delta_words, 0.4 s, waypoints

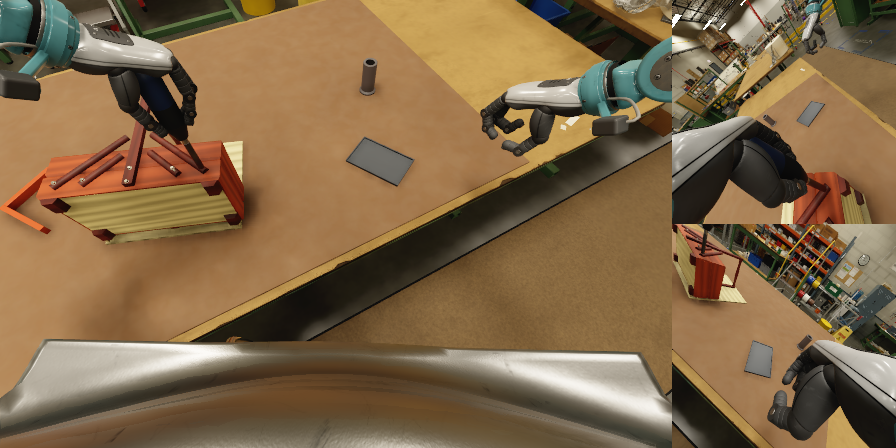R 278 384 354, -11 99 -8, -56 0 83, 5, tips 18 33 106, 18 62 108, 6 43 74. L -236 312 339, 2 100 -1, -75 1 -66, 24, tips 19 -19 124, 24 -58 125, 7 -58 125. Base. Camera 1352, 0 89 46, 100 0 0

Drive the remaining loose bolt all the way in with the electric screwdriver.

R left 1 down 1 tipaway 0 close 1t500501500i500500500m500500500 L down 3 tipnear 1 close 15t499470492i497512495m499513493 B500500500
